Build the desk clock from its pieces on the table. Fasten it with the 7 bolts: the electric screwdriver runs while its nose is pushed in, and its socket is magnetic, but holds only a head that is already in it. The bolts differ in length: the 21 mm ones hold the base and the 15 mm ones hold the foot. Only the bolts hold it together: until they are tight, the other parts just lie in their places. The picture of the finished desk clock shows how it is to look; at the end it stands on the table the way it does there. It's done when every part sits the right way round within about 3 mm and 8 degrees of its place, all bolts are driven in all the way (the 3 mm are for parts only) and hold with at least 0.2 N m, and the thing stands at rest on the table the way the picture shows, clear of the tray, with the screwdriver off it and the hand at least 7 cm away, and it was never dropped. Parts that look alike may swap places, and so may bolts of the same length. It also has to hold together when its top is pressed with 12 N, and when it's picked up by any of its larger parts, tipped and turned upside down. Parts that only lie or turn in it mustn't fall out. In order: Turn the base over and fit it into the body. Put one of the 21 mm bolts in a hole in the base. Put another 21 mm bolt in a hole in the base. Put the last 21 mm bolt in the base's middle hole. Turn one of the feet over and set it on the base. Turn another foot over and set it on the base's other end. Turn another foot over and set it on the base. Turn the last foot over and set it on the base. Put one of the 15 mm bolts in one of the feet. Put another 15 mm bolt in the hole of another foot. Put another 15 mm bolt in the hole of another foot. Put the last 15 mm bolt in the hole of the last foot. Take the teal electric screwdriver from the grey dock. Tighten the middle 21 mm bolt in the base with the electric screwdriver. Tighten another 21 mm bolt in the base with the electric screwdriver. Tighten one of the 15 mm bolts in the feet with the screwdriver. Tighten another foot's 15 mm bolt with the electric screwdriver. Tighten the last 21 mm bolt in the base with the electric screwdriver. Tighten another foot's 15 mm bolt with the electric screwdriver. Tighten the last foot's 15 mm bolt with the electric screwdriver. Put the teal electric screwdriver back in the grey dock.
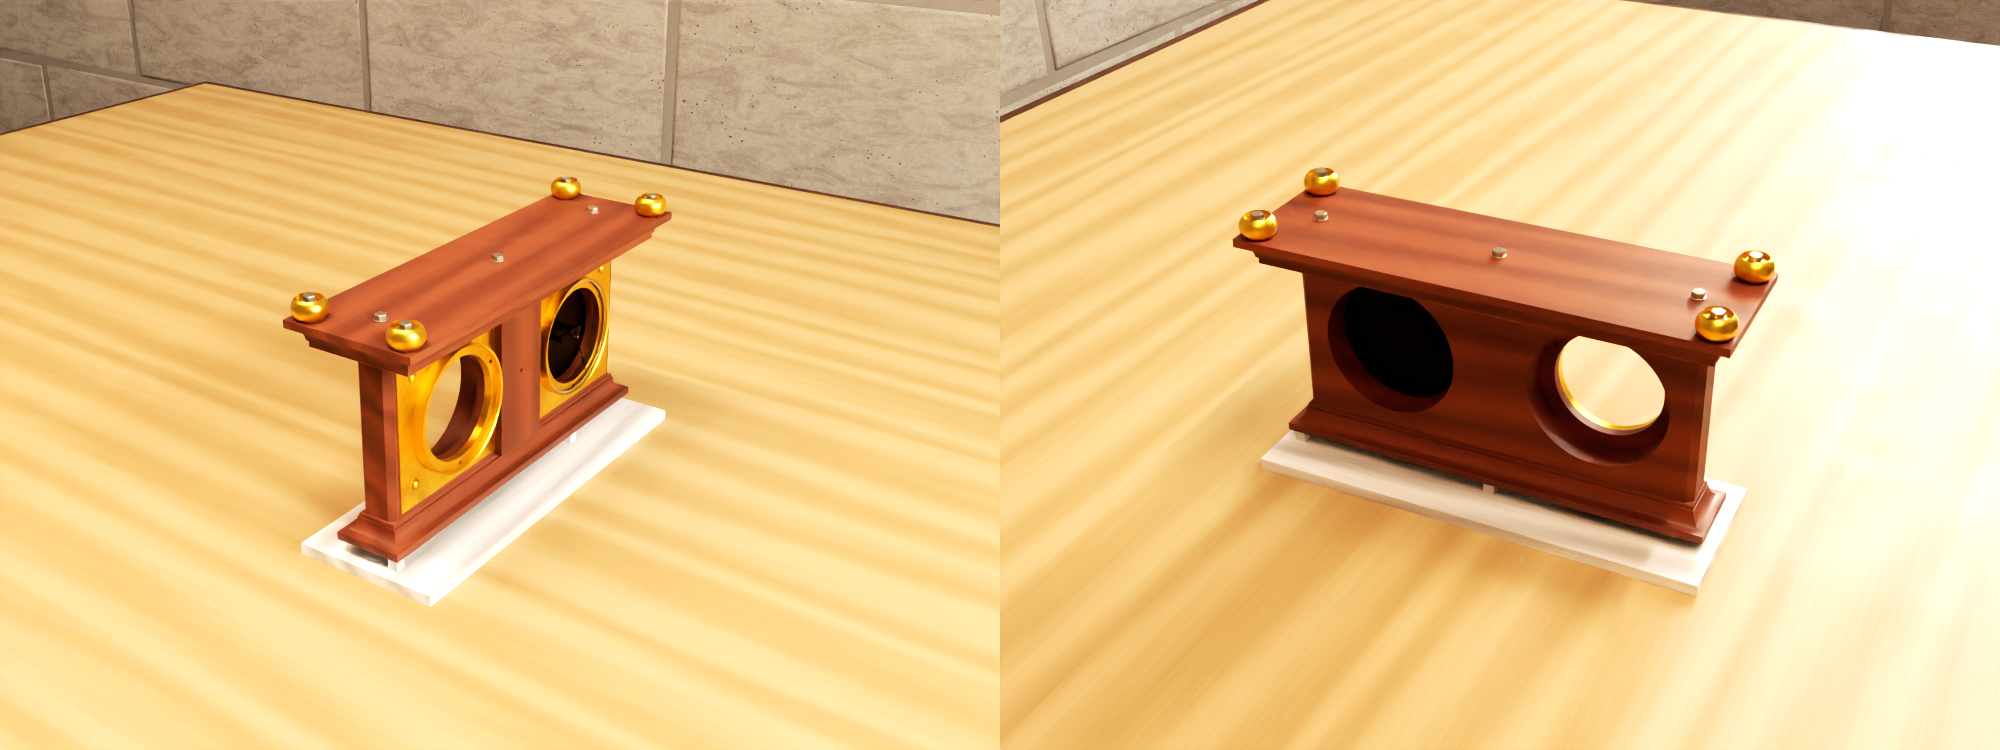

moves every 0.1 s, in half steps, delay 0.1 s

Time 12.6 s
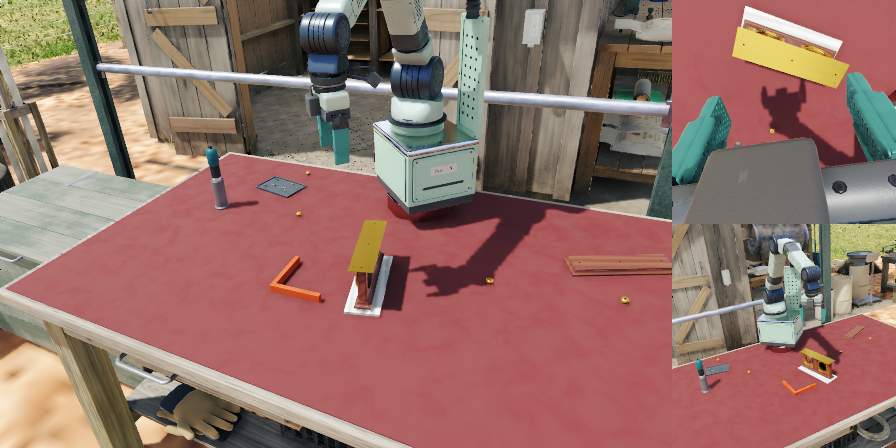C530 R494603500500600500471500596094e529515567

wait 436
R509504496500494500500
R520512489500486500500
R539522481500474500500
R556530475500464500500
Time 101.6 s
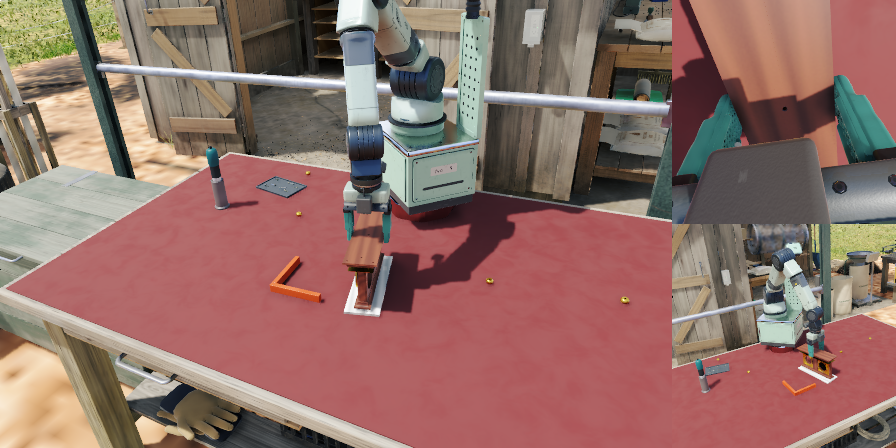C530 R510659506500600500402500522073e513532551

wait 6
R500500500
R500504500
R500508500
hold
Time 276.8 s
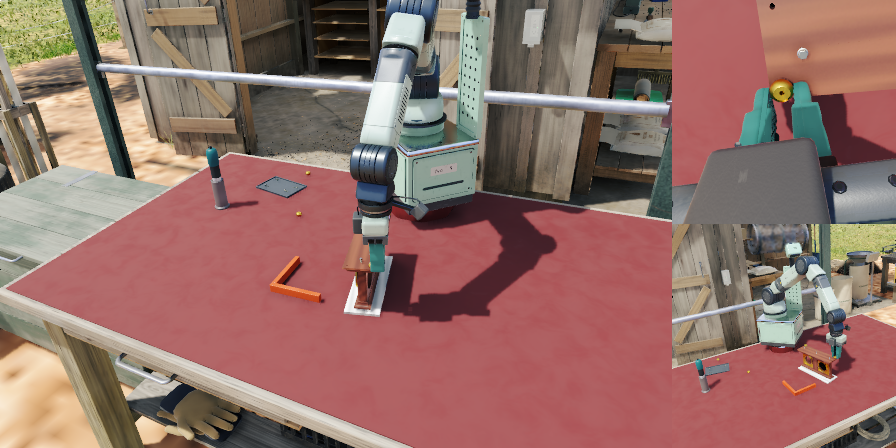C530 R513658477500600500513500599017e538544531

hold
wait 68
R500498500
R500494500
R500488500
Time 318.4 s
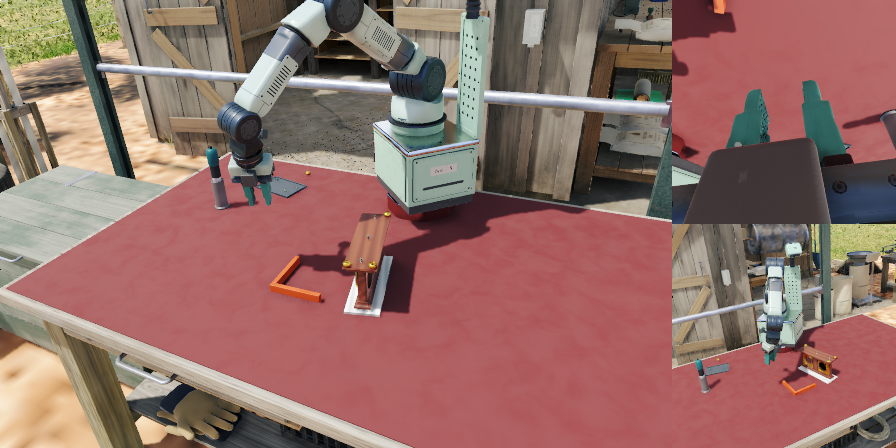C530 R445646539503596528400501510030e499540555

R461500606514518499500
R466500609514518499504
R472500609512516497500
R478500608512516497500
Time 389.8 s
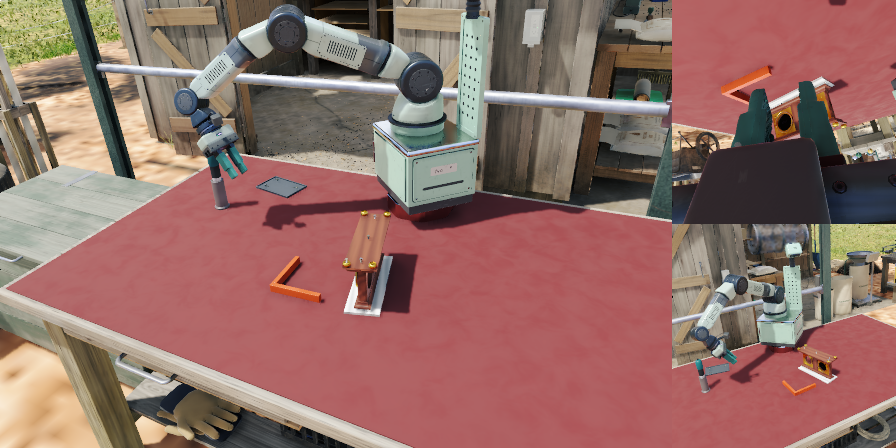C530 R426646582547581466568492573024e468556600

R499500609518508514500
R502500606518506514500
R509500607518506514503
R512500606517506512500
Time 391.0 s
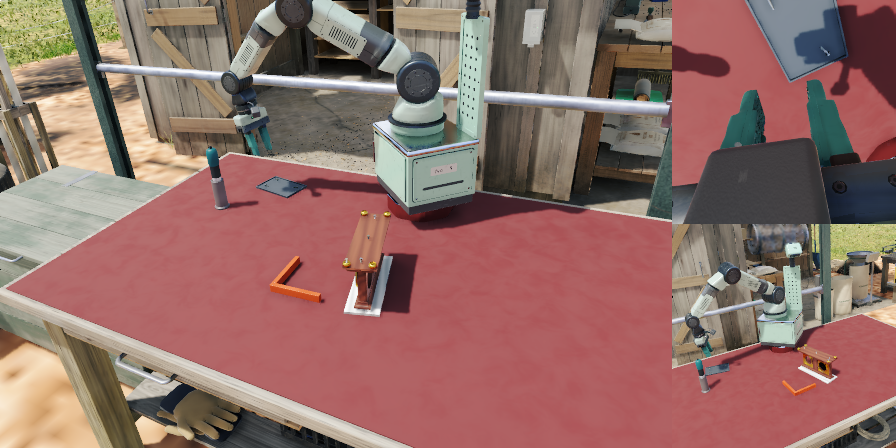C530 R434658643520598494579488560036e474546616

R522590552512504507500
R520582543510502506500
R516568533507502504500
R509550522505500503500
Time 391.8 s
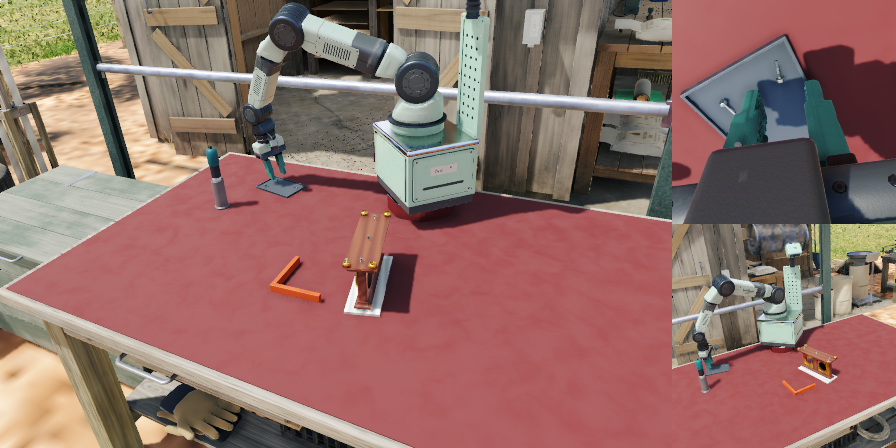C530 R440685657515599503581486556033e468560624

hold
R500500500
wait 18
R500502500500500500490
R500504500
R500506500500502500477
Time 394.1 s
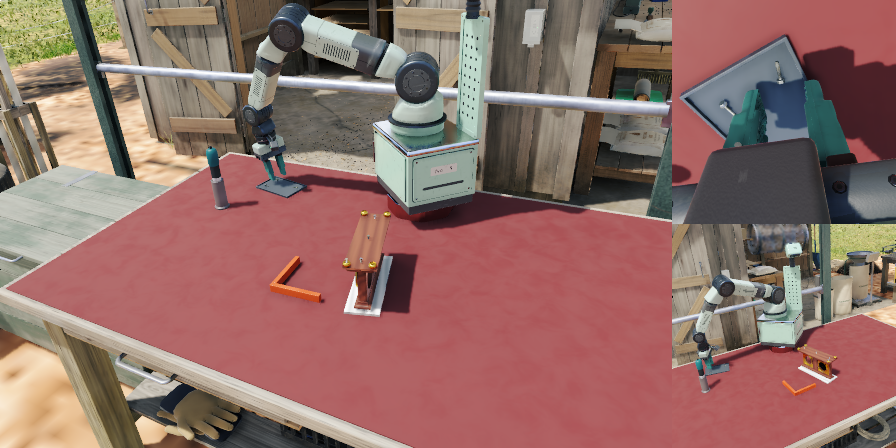C530 R440685657515599503581486556033e468561624

R500510502
R500512502
R500512500
R500510498
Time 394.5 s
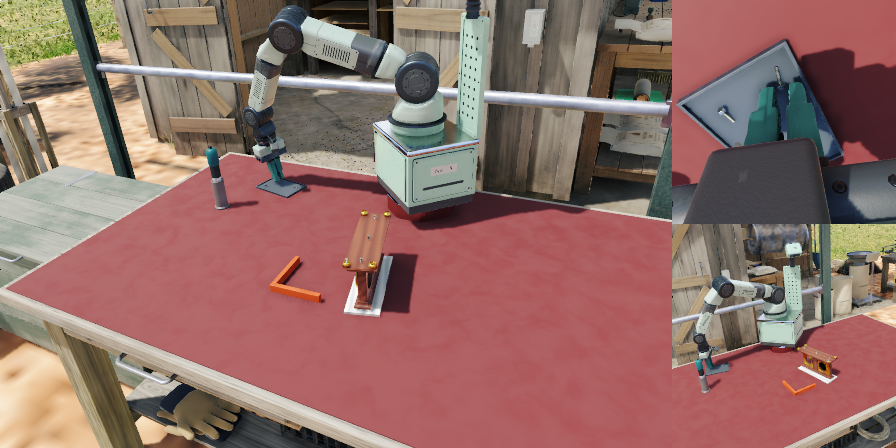C530 R441687657515599503582486556010e467562624

R500508500
R500506500
R500506500
hold
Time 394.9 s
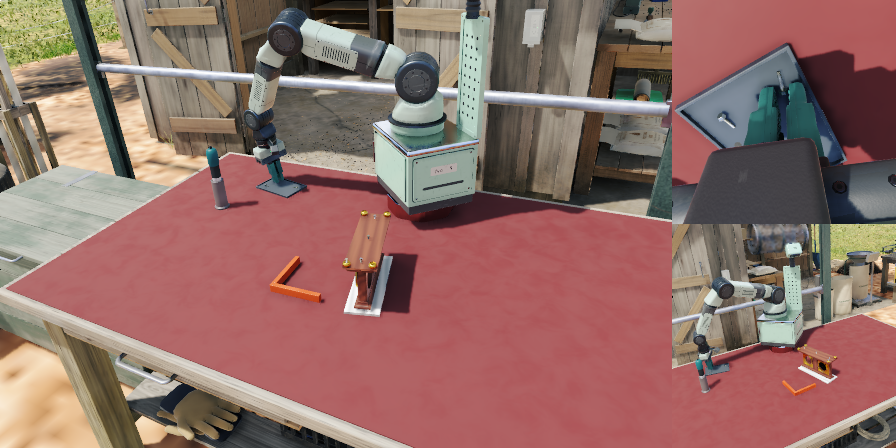C530 R440689657515599503582486556010e467564624

R500504500
R500500500
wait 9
R500500500500500500490
hold
hold
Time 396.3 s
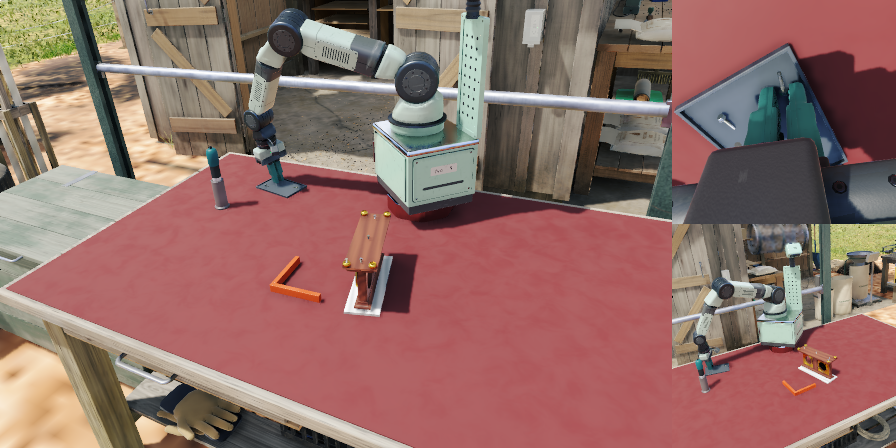C530 R440689657515599503582486556010e466564624

hold
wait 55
R500498500
R500494500
R500486498
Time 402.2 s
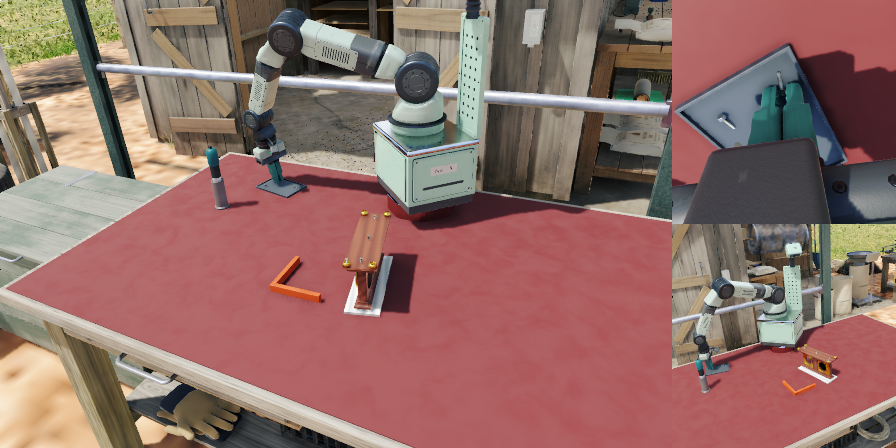C530 R440689657515599503582486556006e467564624

R499478496498498500500
R495462487498492499500
R491448478495488497500
R485432462493480496500
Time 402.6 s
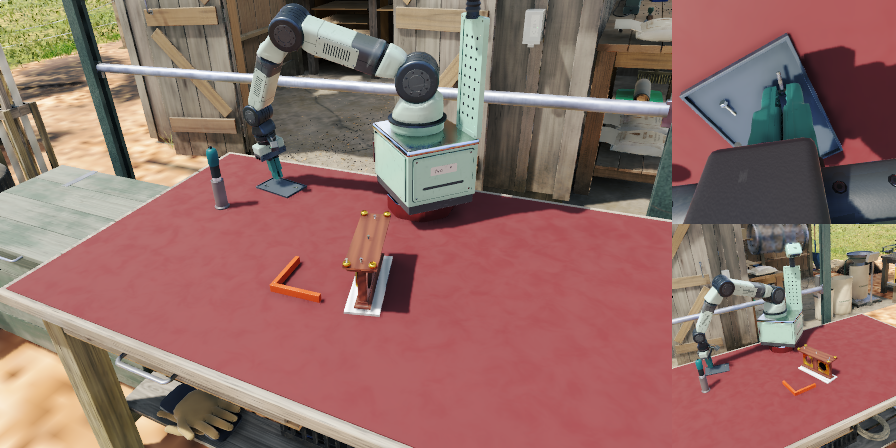C530 R440684656515599503581487558006e468560623

R483422453492472494500
R481414445492468492500
R480408441489466490500
R480406439489466490500
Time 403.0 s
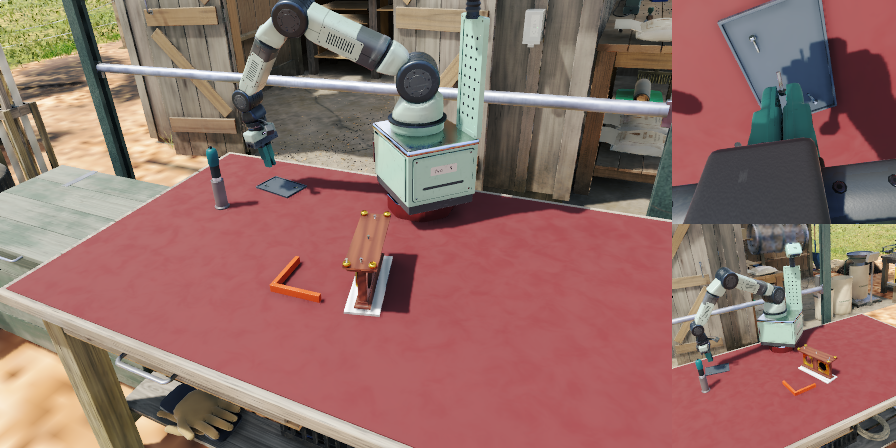C530 R437668647518598501568487572006e472550618

R484410442491466490500
R485412438493462489500
R487418435493462487500
R491434428492460485500
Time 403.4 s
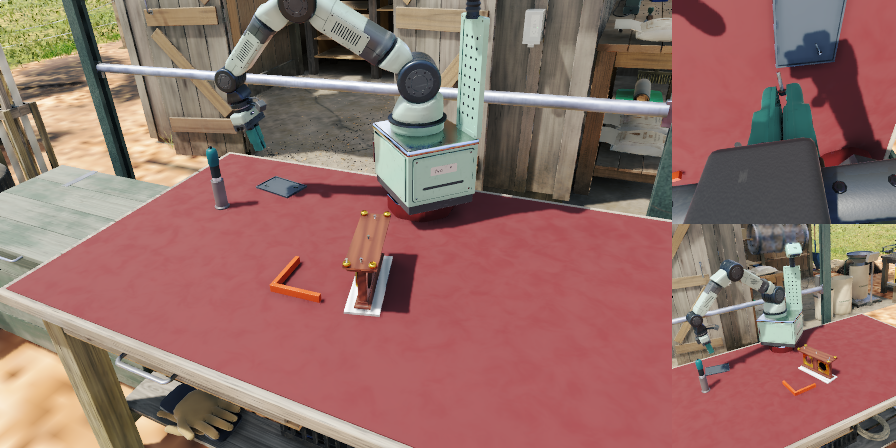C530 R433648634525597500546488588006e477540611

R491446416492454483500
R492468405495448481500
R494486397497442478500
R502498393499440478500
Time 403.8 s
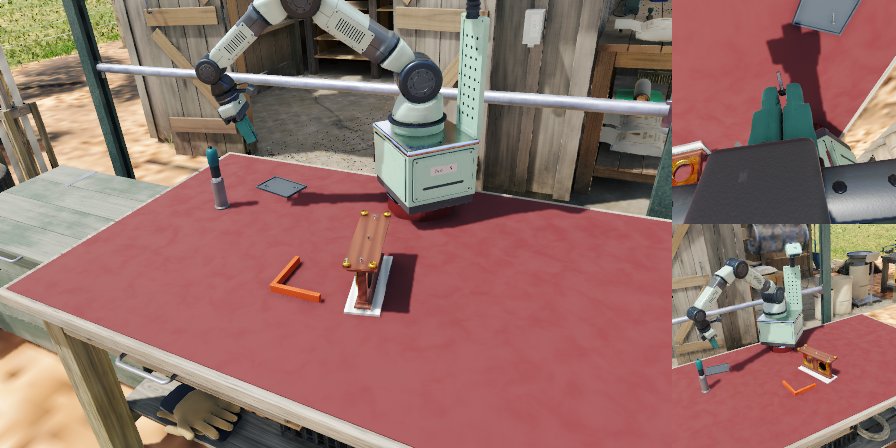C530 R431637616536593506512489599006e479539603

R505500390501438477500
R511500389503436477500
R518500391505436478500
R524500390509436477500
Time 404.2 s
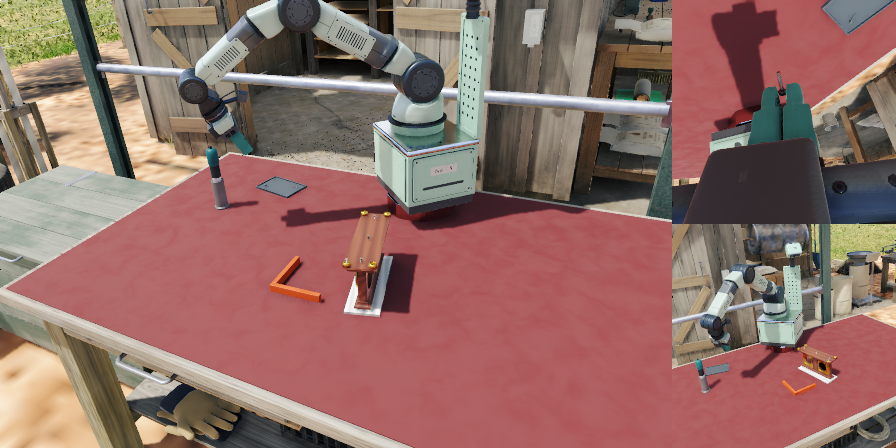C530 R432636594544586524466491594006e476545589

R528500393511436479500
R532500392514436482500
R535500395517436484500
R540502398519438485500
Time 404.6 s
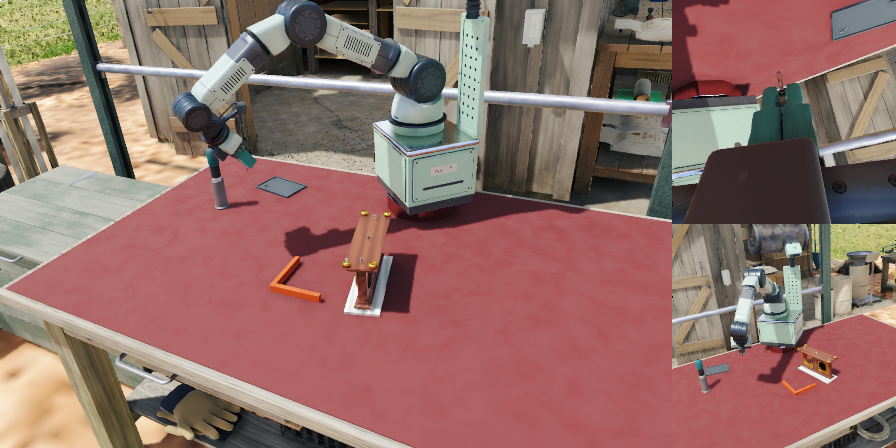C530 R437636570538577551426492567006e479550571

R545502401520436487500
R550500406521436491500
R555498409521438493500
R560498412522438497500
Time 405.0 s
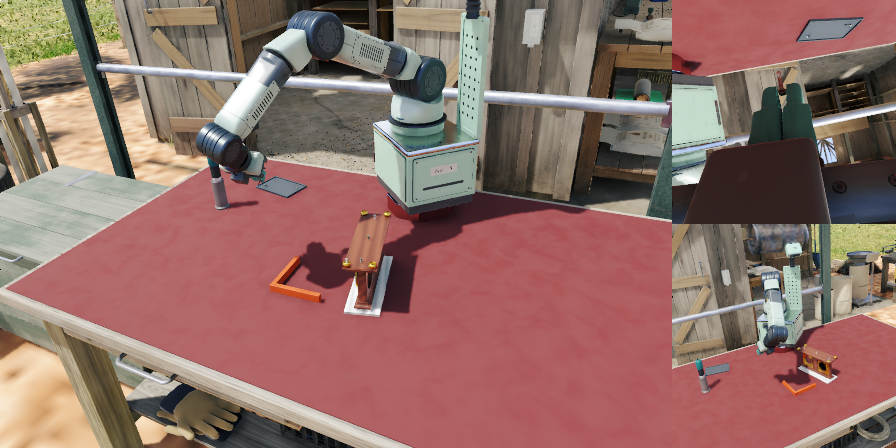C530 R447636549515565575403494524006e489554552

R565498411524436498500
R570500414523434501500
R573502417523434503500
R576500423522436507500
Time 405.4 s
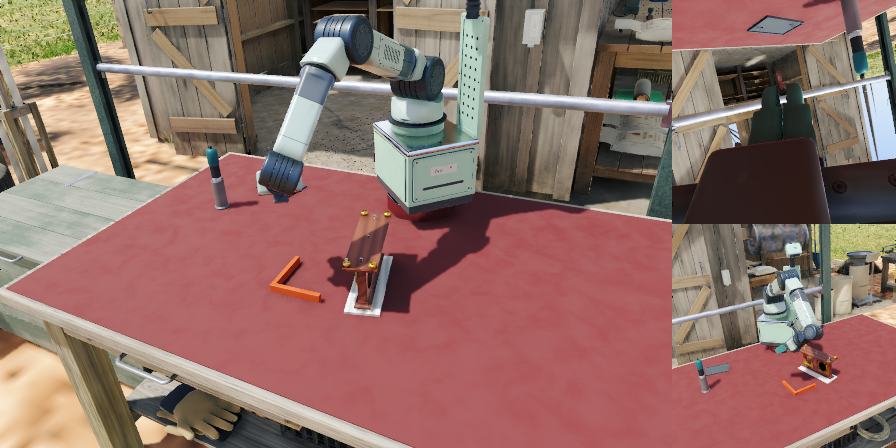C530 R460636530478551583403495477006e505555538

R582500421521434510500
R584500429519436512500
R589500432520436514500
R590500438516436517500
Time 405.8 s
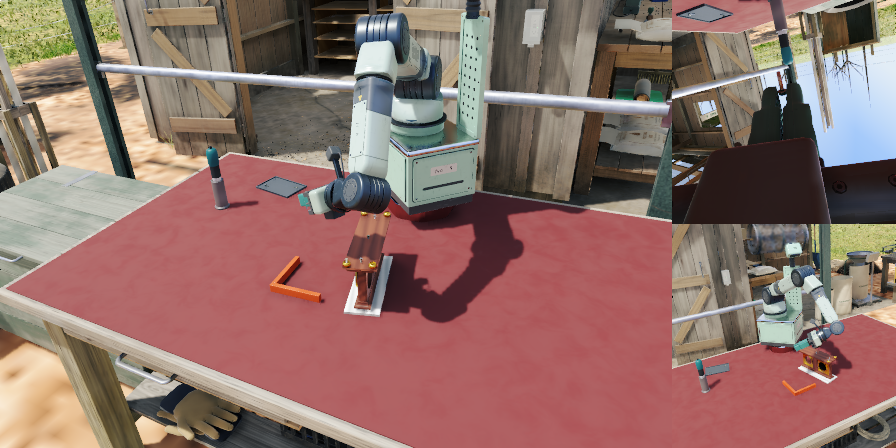C530 R477636514438536569425497434006e525555528

R593502441514434517500
R591512448512436518500
R586522455508442519500
R572532467506452517500
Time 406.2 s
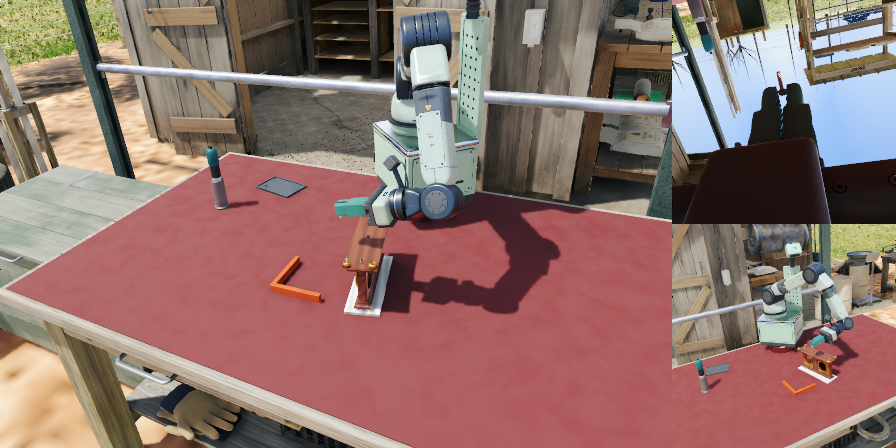C530 R496637502409520535464499407006e546555524

R560538476505462513500
R542538486502474510500
R527530492501484506500
R511516495500492502500
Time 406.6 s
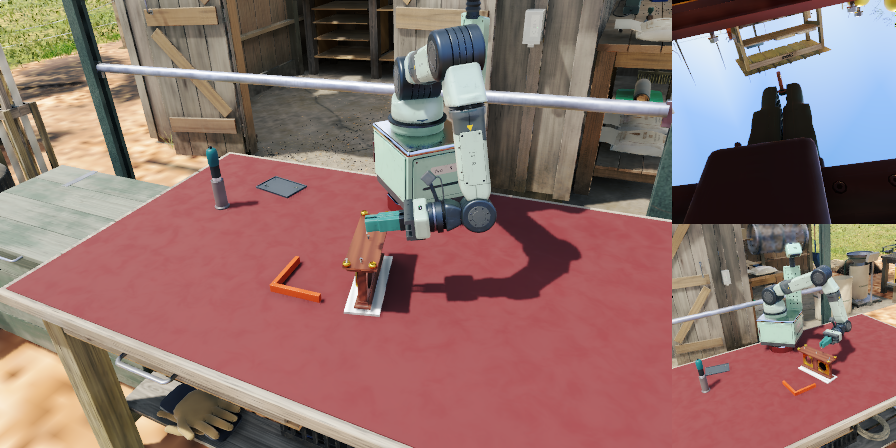C530 R509644496401510508492500400006e559563521

hold
R500502500
hold
R500500500
hold
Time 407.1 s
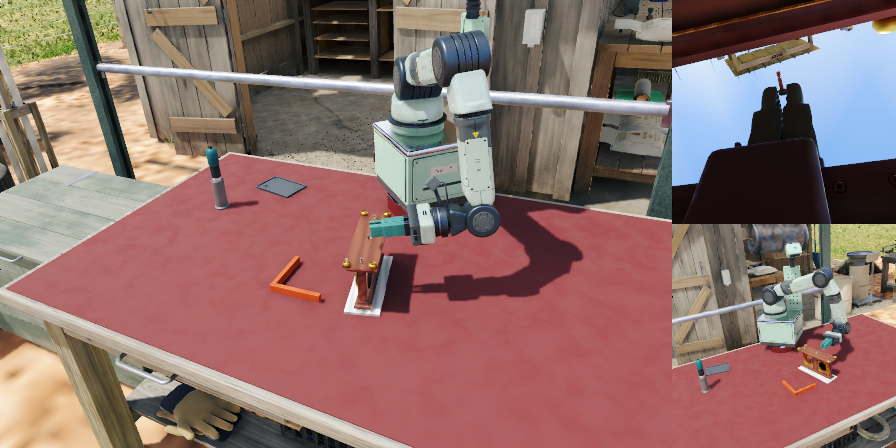C530 R511646496400509505495500400006e560565520

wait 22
R501500494
R498500484
R498502466
R497504451
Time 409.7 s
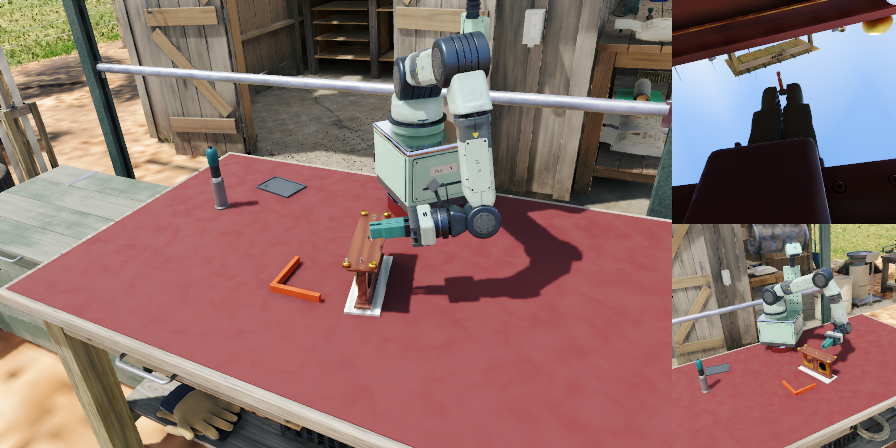C530 R511646493401509505495500400006e560565520

R497506443
R496506439
R498506449
R500506463
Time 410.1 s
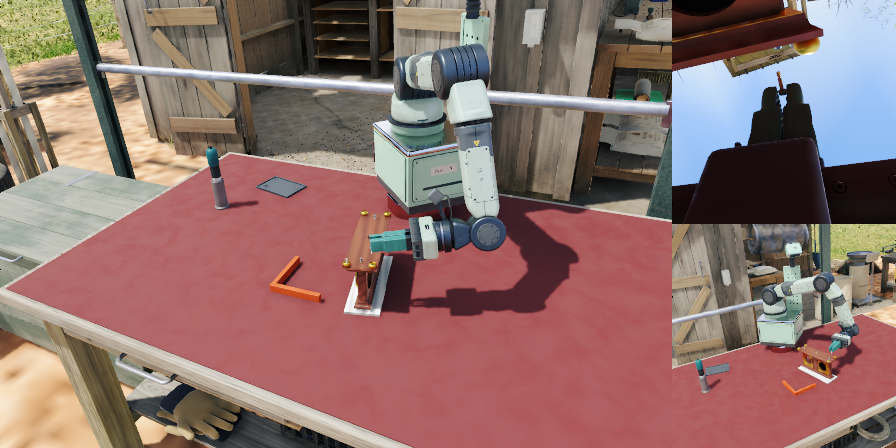C530 R510647481401509505495500400006e560571518

R499508480
R500508490
R499508496
R500506500
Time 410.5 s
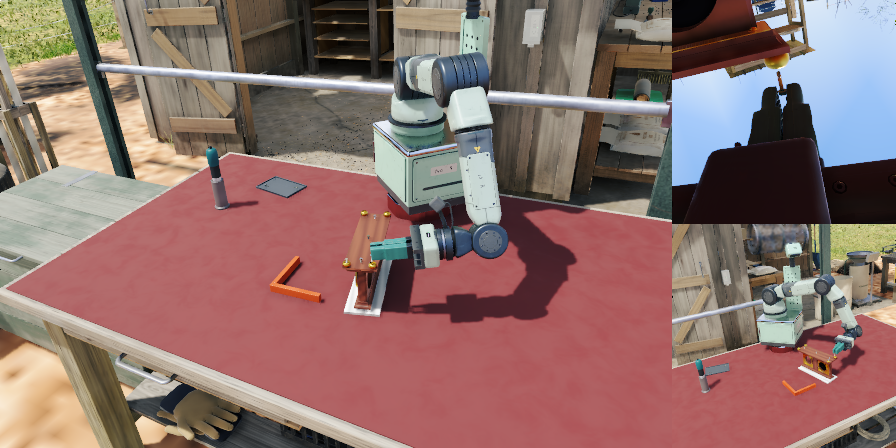C530 R510649477400509505495500400006e560574517

hold
R500502500
R500502500
hold
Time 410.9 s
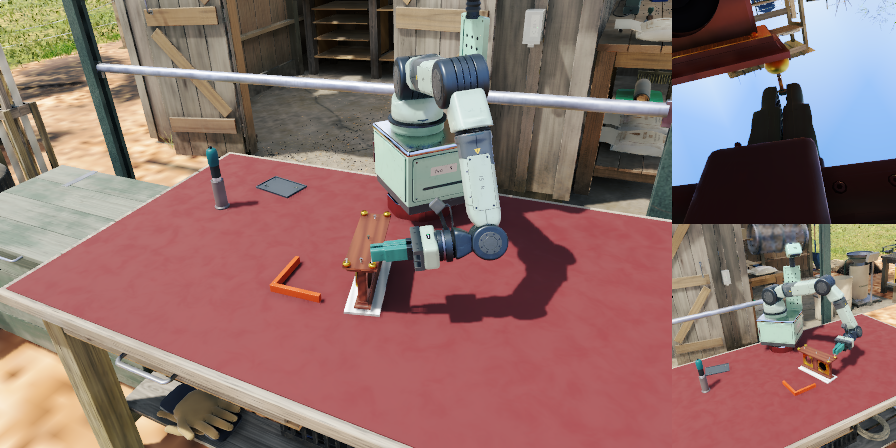C530 R510650477400509505495500400006e560575517

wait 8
R500500500498500499500
R500502500
hold
hold
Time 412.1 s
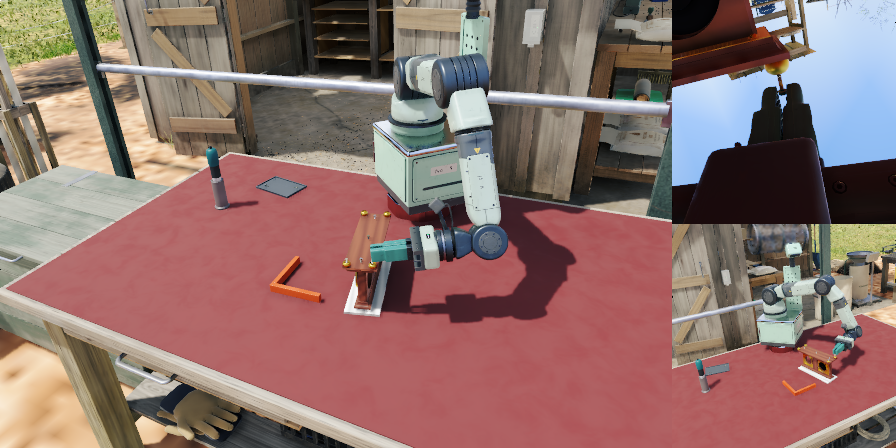C530 R510650477401509505495499400006e560575517

hold
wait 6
R500504500
R500506500
hold
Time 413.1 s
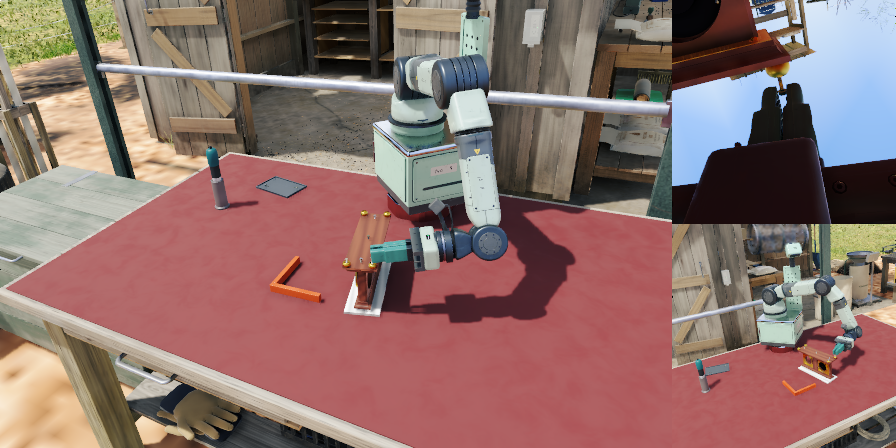C530 R510651477401509505495499400006e560575517

R500502500
hold
hold
R500502500
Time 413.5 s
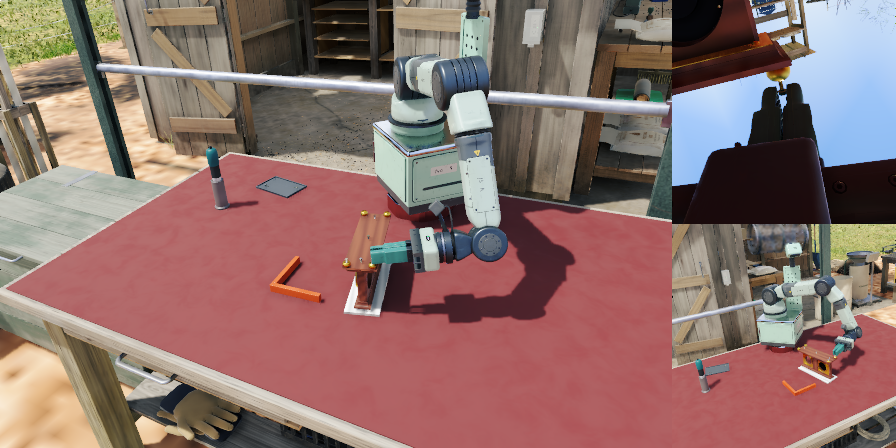C530 R510651478401509505495499400006e560576517

R500504500
R500506500
hold
R500502500
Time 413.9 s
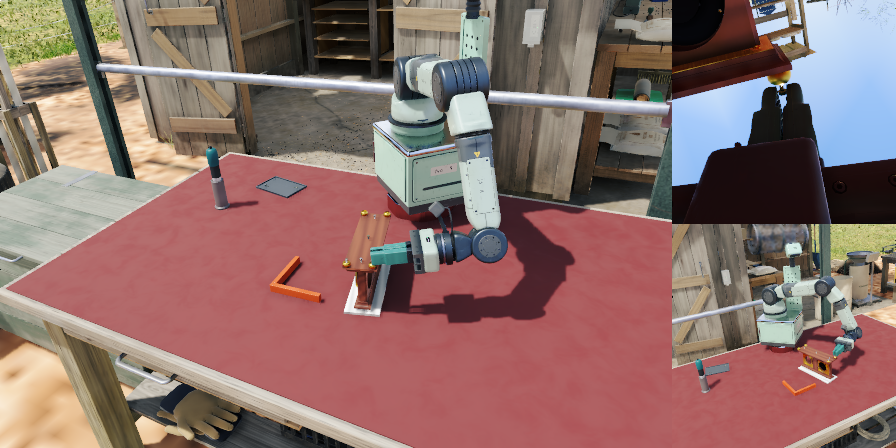C530 R510652478401509505495499400006e560577517

hold
hold
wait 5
R500500500500500500514
R500500500500500500506
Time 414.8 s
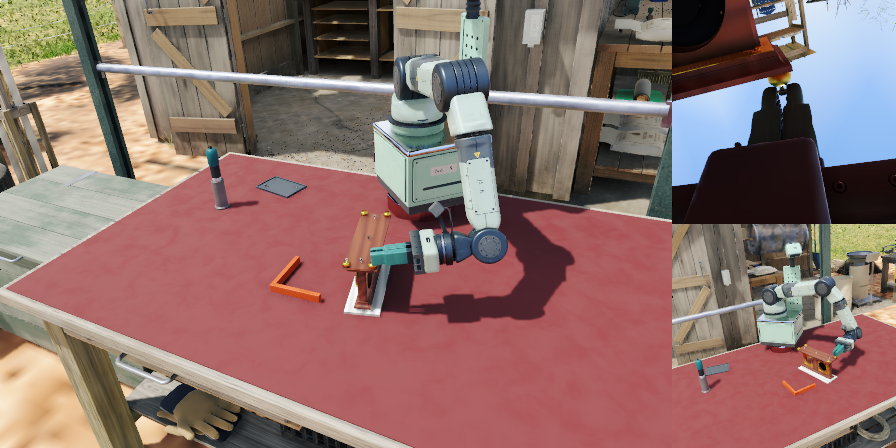C530 R510652477401509505495499400006e560577517

hold
hold
hold
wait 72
R500496500
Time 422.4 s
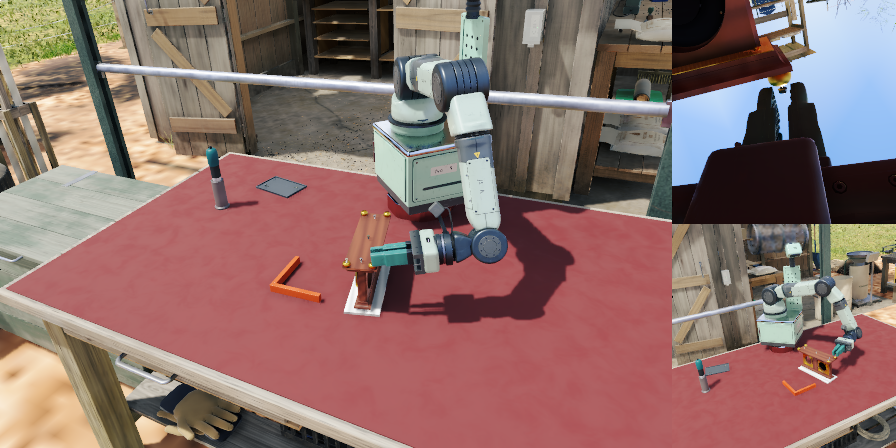C530 R510652477401509505495499400012e560577517

R500492500
R498482500e490484502
R496474501
R484458504500502498500
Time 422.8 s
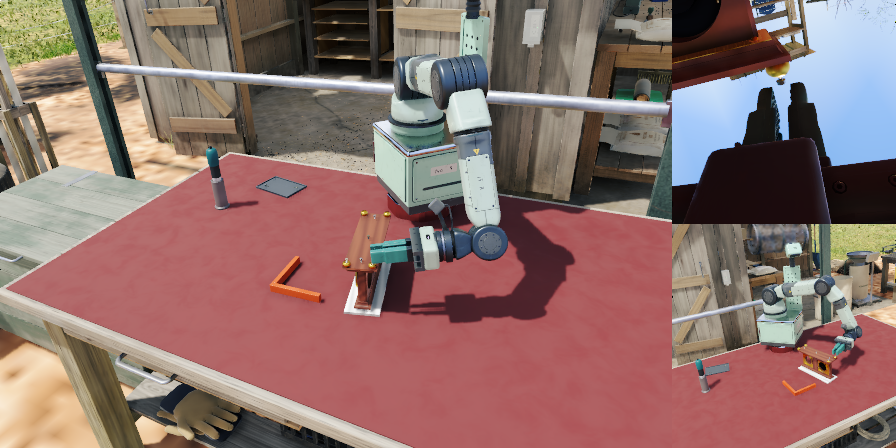C530 R510649478401509505495499400012e559575517

R473450508499502494504
R453446517500504490500
R434452526499506488500
R418464536499508486500
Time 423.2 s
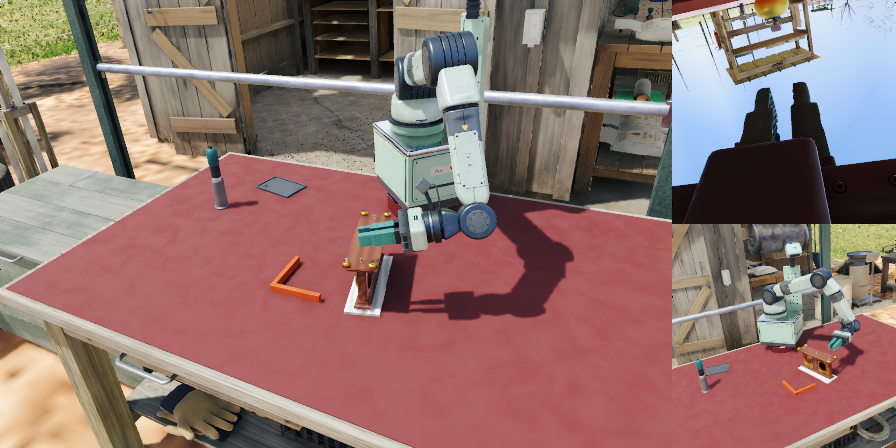C530 R502639480401515507493499400016e555564520

R408480546498508484500
R405492551500508482500
R404498555499508480500
R403500562497510480504
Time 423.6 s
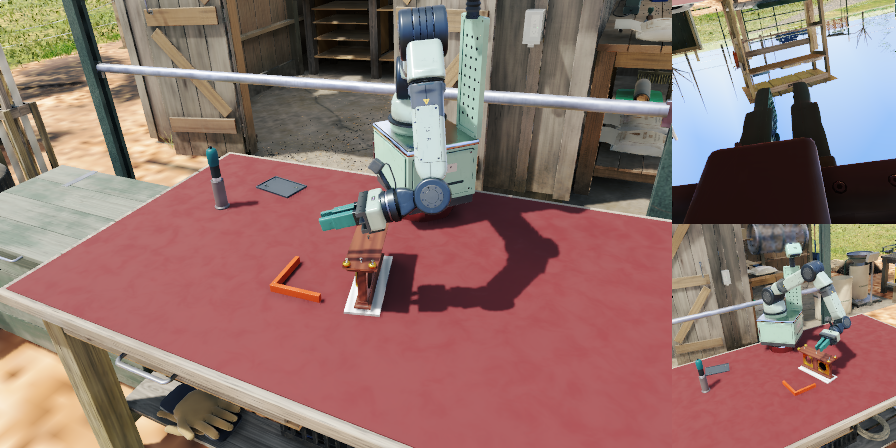C530 R483636490404527512487499401016e542552526

R405500567495510481500
R409500575495510481500
R419500574498508482500
R418500579498508482500
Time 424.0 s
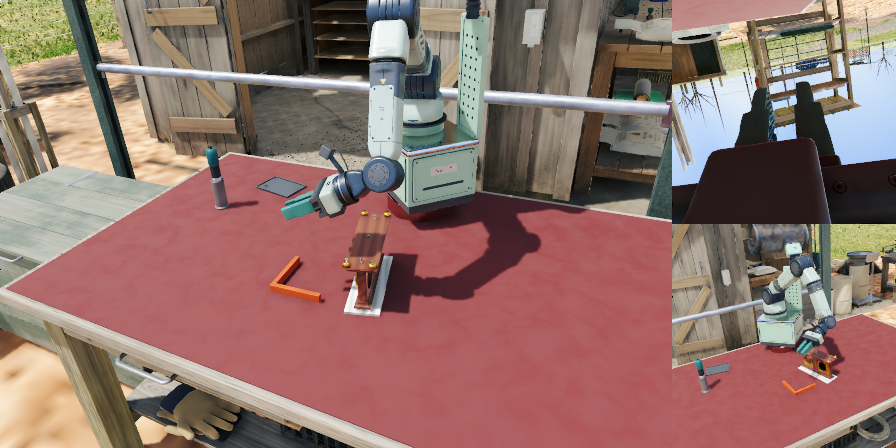C530 R463636505410540518480499402020e529543534

R422500580495510481500
R425500583495510481500
R428500587495510481505
R432500594495508481500
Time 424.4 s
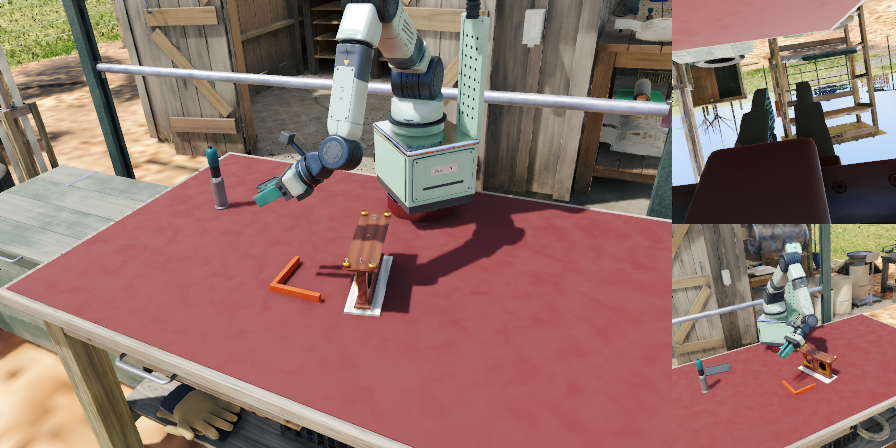C530 R447636522418552522474499404020e518536544

R438500597493508481503
R443500598493510481500
R449500598493510481500
R452500602493510481500
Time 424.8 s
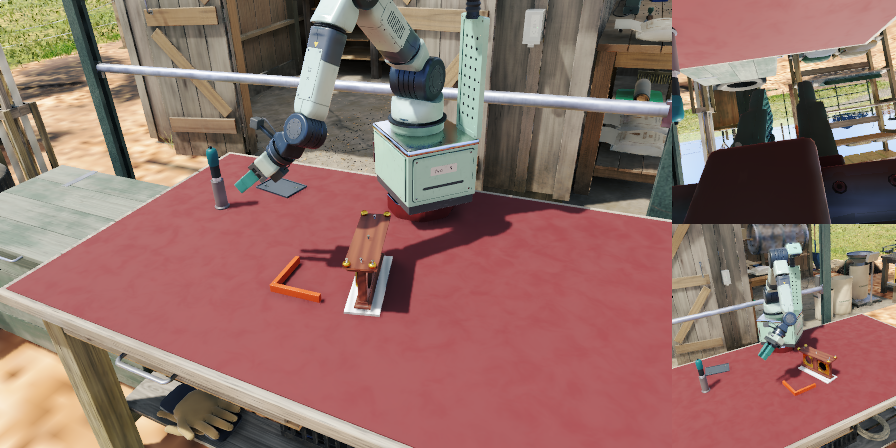C530 R434636543428564525467499406023e509530557

R457500598494508483500
R458498602494508483500
R463498605493510481504
R471500605492510481500
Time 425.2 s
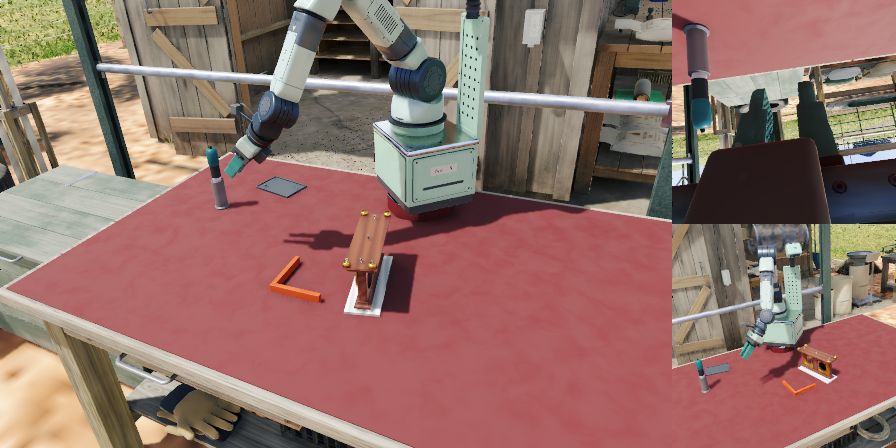C530 R425636564438574526461500408023e503526570

R476500606492510483504
R481500611492508483500
R485502610492508481500
R490502613492510481500
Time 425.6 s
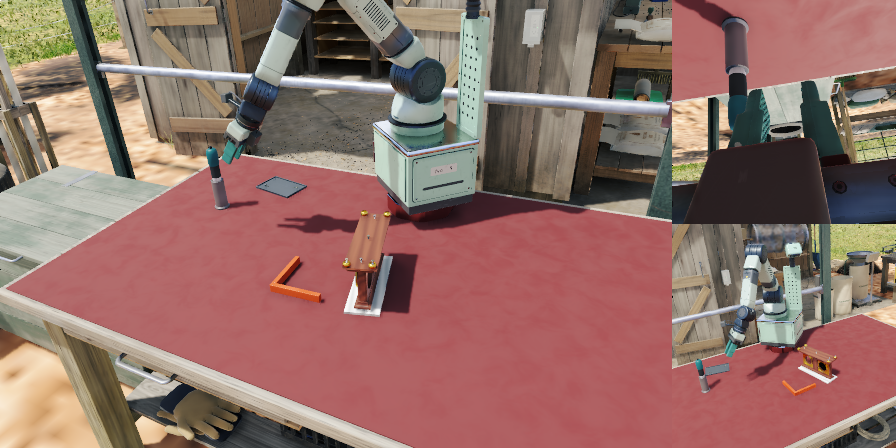C530 R420636587451583525455500411028e498523584

R495500610492510483500
R501504609492508483505
R504510604490508484503
R507528599490508484500
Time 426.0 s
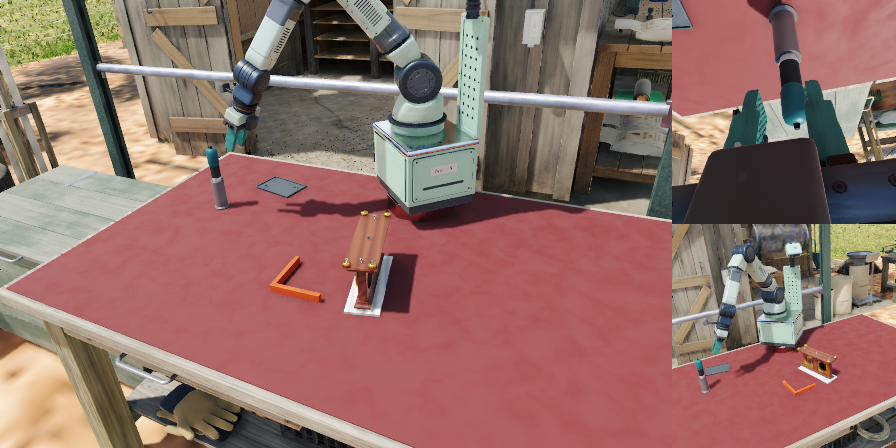C530 R419637611463590522448500414033e495523603

R510542588493506487500
R514564579493506487500
R514580569493506489500
R513592565494506491500
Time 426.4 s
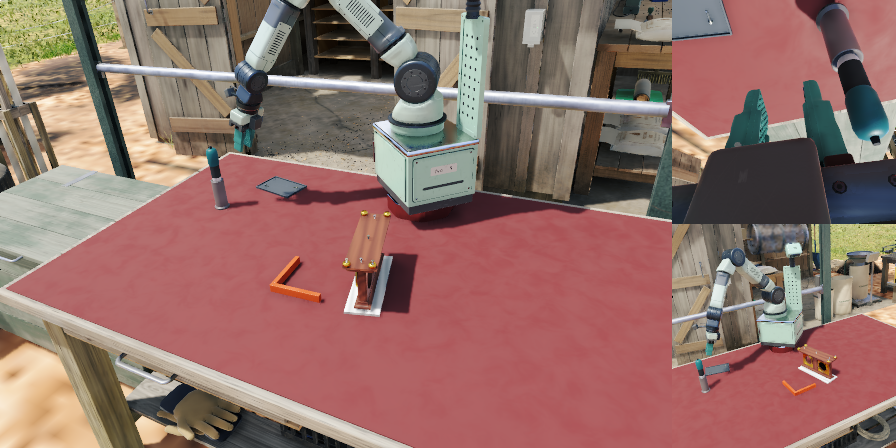C530 R422647628473595518444500417031e490527620

R514592560494506491500
R517596564494506491505
R518594561494504491503
R517588554494504493500
